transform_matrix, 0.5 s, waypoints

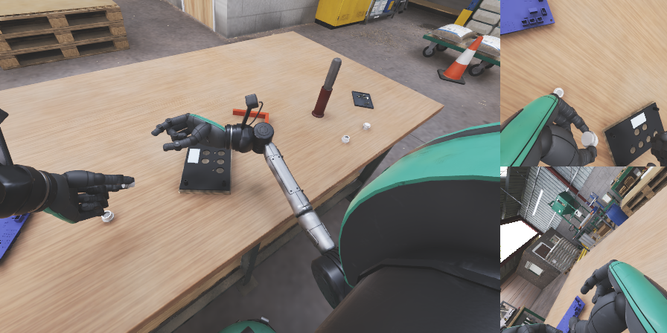R 524 -159 167, -1 100 0, 100 1 0, 23, tips 15 20 124, 15 73 126, 6 44 74, -10 40 66, -21 39 60. L 483 -48 131, -3 -90 -44, -48 -38 79, 12, tips 15 -27 125, 15 -62 126, 7 -45 65, -10 -42 57, -22 -41 52. Base. Head -38 42. Camera 126 -51 519, 49 -46 -74, -61 -79 9
right matrix: -0.001 1.000 -0.010 0.524 0.002 0.010 1.000 -0.159 1.000 0.001 -0.002 0.167; gripper: 0.023; thumb: 0.015 0.020 0.124; index: 0.015 0.073 0.126; middle: 0.006 0.044 0.074; ring: -0.010 0.040 0.066; little: -0.021 0.039 0.060
left matrix: 0.875 -0.484 -0.028 0.483 -0.236 -0.376 -0.896 -0.048 0.423 0.790 -0.443 0.131; gripper: 0.012; thumb: 0.015 -0.027 0.125; index: 0.015 -0.062 0.126; middle: 0.007 -0.045 0.065; ring: -0.010 -0.042 0.057; little: -0.022 -0.041 0.052
base: 0.000 0.000 0.000
head: -0.662 0.732

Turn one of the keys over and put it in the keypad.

right matrix: 0.001 1.000 0.001 0.529 -0.006 -0.001 1.000 -0.133 1.000 -0.001 0.006 0.161; thumb: 0.015 0.020 0.125; index: 0.015 0.074 0.126; little: -0.021 0.039 0.059
left matrix: 0.974 -0.225 -0.015 0.508 -0.060 -0.193 -0.979 -0.052 0.218 0.955 -0.202 0.148; gripper: 0.000; thumb: 0.016 -0.035 0.123; index: 0.016 -0.054 0.124; ring: -0.011 -0.042 0.058; little: -0.021 -0.041 0.053
